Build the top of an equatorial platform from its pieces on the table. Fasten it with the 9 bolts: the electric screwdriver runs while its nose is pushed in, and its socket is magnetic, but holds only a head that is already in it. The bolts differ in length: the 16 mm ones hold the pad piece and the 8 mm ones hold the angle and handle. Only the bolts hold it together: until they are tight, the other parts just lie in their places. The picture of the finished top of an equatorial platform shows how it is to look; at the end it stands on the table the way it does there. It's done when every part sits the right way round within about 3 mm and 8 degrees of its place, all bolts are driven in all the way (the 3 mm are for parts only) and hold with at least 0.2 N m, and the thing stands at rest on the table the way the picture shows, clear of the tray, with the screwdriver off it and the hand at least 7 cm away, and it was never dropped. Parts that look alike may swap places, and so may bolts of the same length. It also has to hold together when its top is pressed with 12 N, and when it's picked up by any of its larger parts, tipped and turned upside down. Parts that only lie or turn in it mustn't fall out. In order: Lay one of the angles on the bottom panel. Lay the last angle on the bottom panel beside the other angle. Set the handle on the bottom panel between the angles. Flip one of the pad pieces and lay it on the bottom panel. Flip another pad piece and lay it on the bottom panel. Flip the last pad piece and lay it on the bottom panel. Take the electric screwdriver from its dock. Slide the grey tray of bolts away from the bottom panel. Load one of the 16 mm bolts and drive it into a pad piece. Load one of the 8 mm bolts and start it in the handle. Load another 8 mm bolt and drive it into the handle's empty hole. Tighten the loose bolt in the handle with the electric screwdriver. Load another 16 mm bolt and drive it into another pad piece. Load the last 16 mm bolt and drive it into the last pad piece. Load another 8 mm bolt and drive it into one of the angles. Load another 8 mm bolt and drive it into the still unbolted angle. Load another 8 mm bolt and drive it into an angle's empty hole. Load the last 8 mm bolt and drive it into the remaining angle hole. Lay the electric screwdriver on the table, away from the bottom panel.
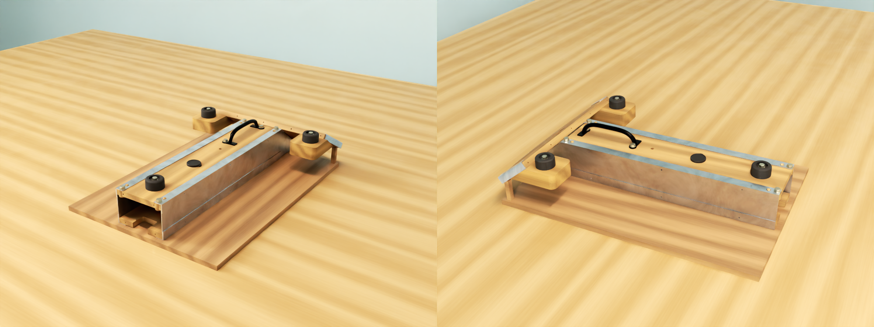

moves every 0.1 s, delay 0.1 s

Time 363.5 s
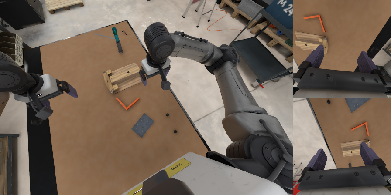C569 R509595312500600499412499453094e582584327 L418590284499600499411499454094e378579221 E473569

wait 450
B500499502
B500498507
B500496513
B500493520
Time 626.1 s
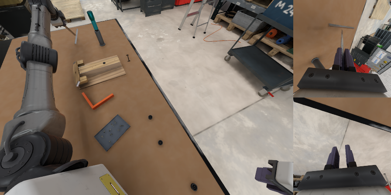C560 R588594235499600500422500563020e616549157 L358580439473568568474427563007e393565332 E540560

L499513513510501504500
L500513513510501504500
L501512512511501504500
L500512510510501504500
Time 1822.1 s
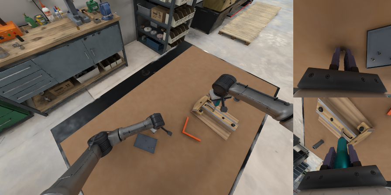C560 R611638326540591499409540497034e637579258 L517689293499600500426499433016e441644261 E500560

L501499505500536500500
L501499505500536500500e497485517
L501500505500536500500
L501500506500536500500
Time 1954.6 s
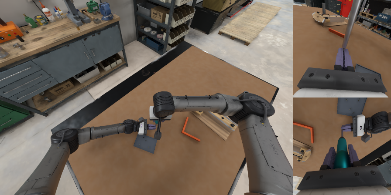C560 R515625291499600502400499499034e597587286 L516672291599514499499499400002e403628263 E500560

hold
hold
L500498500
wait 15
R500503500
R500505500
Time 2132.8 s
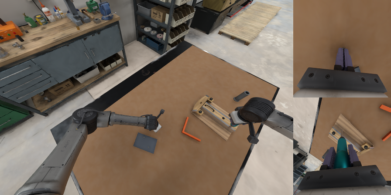C560 R618631290534594501406534497034e652577223 L519684300531593519565494424002e429616284 E500560

R450493501500500505500 L514490525515498474500
R451492502500500505500 L510488521514500474500
R451491502500500505500e487509533 L505485515514503475500
R450491502500500505500 L501483510515506475500
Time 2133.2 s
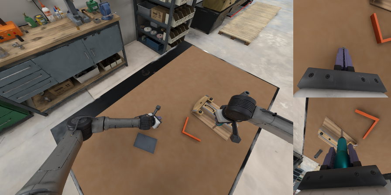C560 R596628291527596501404527498034e648582236 L524679310562569537562486423002e421624277 E500560

R451492503500500505500 L497483502515510477500
R452494503500500505500 L493485495513513480500
R453494503500500505500e479505536 L487489486512517483500
R455493502500500505500e479496535 L481495477512521487500
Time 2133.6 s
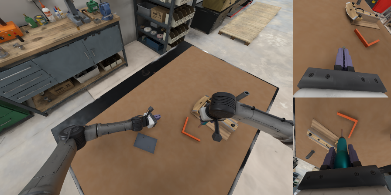C560 R574623289519598501402519499034e639585248 L523670308586537534542486410002e411629267 E500560

R454492501500500505500e477490535 L479502471510521492500
R451491500500500505500e473491537 L481506471508520496500
R450491501501500505500e470488537 L486507474506518499500
R451491503501500505500e468489534 L490507479504515502500
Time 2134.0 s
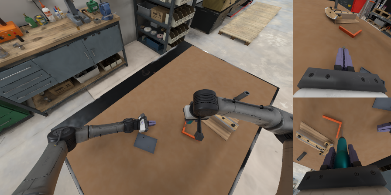C560 R553620289512599501401512499034e629582264 L514671296596524511512496401002e401626265 E500560

R452491503500500505500 L497503486502510502500
R450493502500500505500 L503501493501505502500
R451495501500500505500 L505500497500502501500
R456495502500499505500 L506499500
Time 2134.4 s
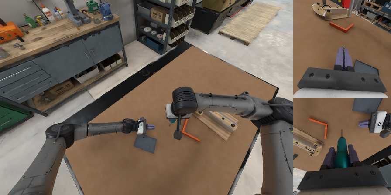C560 R532617290505600501400505499034e613581279 L514672290596527499499500400002e401621268 E500560

R465501502500499504500e472502516 L505499501
R474507501501500503500
R484511500
R492513500500500501500
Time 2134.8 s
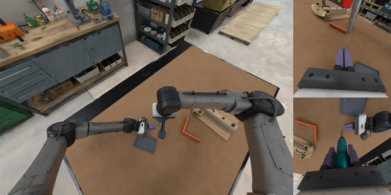C560 R517620292500600502400500497034e600585289 L515674292596526500501499400002e402623269 E500560

R497511501
R499506501
R499503500
R500501500
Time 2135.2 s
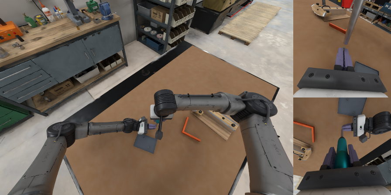C560 R516625292499600502400499497034e598588289 L515674292596526501501499400002e402623269 E500560

hold
hold
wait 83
R498500501
R497502501
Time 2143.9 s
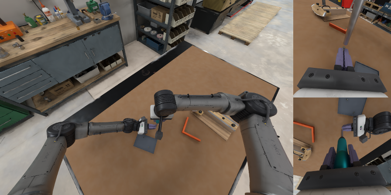C560 R516625292499600502400499497034e598588289 L515674292596526501501499400002e402623269 E500560

R498504501
R499504501
R499503500
R499502500
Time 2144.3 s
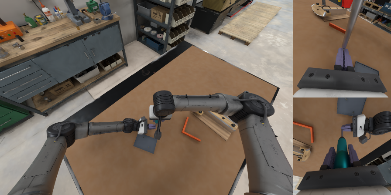C560 R515627292499600502400499497034e597589289 L515674292596526501501499400002e402623269 E500560

hold
hold
hold
R500500500
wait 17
R501499500
R502498500
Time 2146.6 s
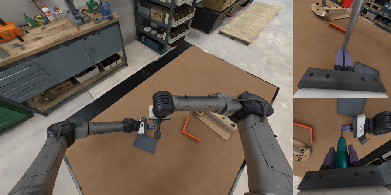C560 R515627292499600502400500497034e597589289 L515674292596527501501499400002e402623269 E500560

hold
hold
R500500499
R500501499
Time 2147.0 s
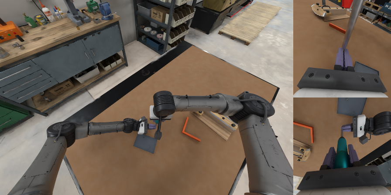C560 R515627292499600502400499497034e597589289 L515674292596526500501499400002e402623269 E500560

R500502500
R500503500
R500505501
R500506501
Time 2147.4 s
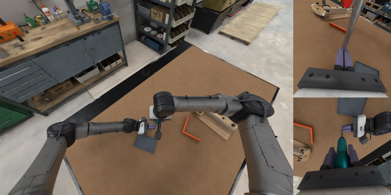C560 R515628292499600502400499497034e597590289 L515674292596527501501499400002e402623269 E500560

hold
hold
hold
hold
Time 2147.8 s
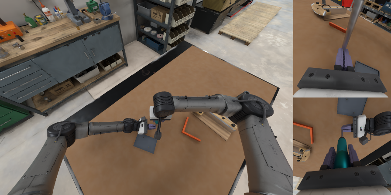C560 R515628292499600502400499497034e597590289 L515674292596527501501499400002e402623269 E500560

hold
hold
R500499500
R499497500
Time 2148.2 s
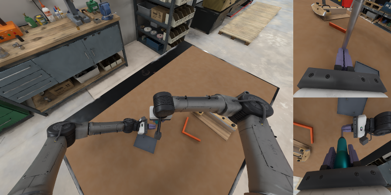C560 R515628292499600502400500497034e597590289 L515674292596527501501499400002e402623269 E500560

R499498500
R499499500500500501500
R500499500
L500500500
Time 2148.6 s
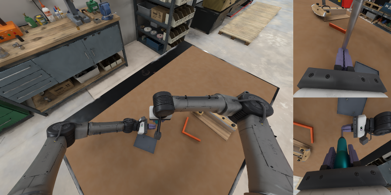C560 R515628292500600502400500497034e597590289 L515674292596526500501499400002e402623269 E500560

hold
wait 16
R500500500
R500502500
R500503501
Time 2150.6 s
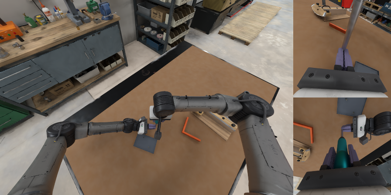C560 R515628292499600502400499497034e597590289 L515674292596527501501499400002e402623269 E500560

R500504501
R500505501
hold
hold
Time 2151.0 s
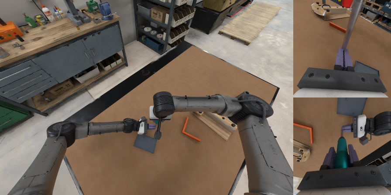C560 R515629292499600501400499497034e597591289 L515674292596527501501499400002e402623269 E500560

R499502500
R499500500
R500497500
R500497500
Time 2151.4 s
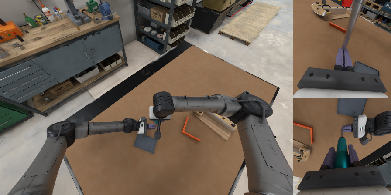C560 R515629292500600501400500497034e597590289 L515674292596527501501499400001e402623269 E500560

hold
R500499500
hold
hold
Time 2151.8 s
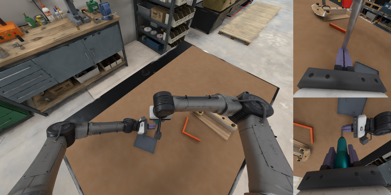C560 R515628292499600501400499497034e597590289 L515674292596526501501499400001e402623269 E500560

hold
hold
hold
hold
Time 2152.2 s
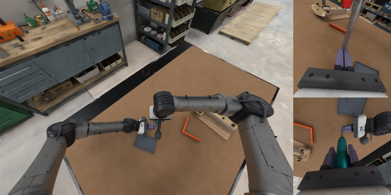C560 R515628292499600501400499497034e597590289 L515674292596526501501499400001e402623269 E500560

hold
hold
hold
hold
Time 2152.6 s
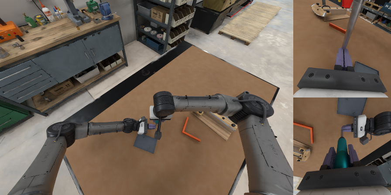C560 R515628292499600501400499497034e597590289 L515674292596526501501499400001e402623269 E500560

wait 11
L500500500500500500514
L500500500500500500510
hold
hold
hold
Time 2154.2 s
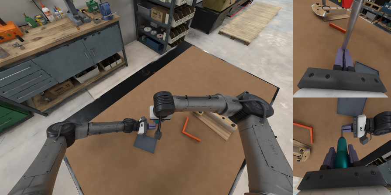C560 R515628292499600502400499497034e597590289 L515674292596526501501499400009e402623269 E500560

hold
hold
hold
hold
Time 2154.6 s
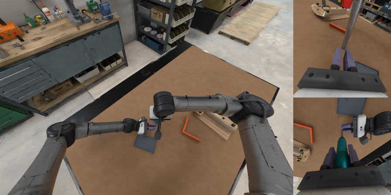C560 R515628292499600502400499497034e597590289 L515674292596526501501499400012e402623269 E500560

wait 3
R500498500 L498500501
R500495500 L496501501
R499492500 L493502500
R499489500 L489503499
R500489499 L486503499
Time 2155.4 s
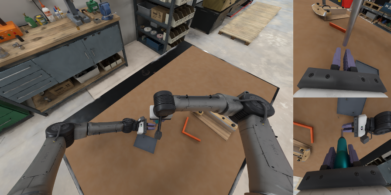C560 R515626292499600502400499497034e597589289 L513674292596526501501499400012e401623268 E500560

R500491500 L485503501
R500495500 L487502501
R500497500 L491502500
L495501500
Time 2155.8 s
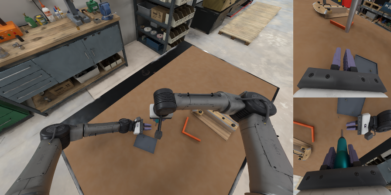C560 R515623292499600502400499497034e597587289 L507675292596526501501499400012e397622266 E500560

hold
hold
L500500500
hold
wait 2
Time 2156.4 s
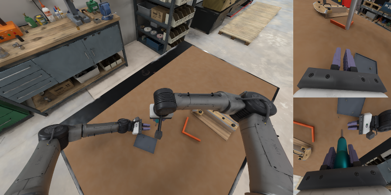C560 R515623292499600502400499497034e597587289 L506676292596526501501499400012e396622265 E500560

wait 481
R501499501 L502499499500501500505
R505499502 L505496497499503500500
R510499505 L509492492498507500500
R516499508 L513488486497512500500
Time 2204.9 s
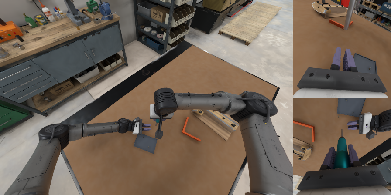C560 R516623292499600502400499497034e598587289 L507675291596526498499499400012e396622267 E500560

R523499511 L517486480496516501497
R529499514 L520485475495520503500e529470535
R535498516 L520487473494522507500
R539498517e531492481 L515489473495524513500
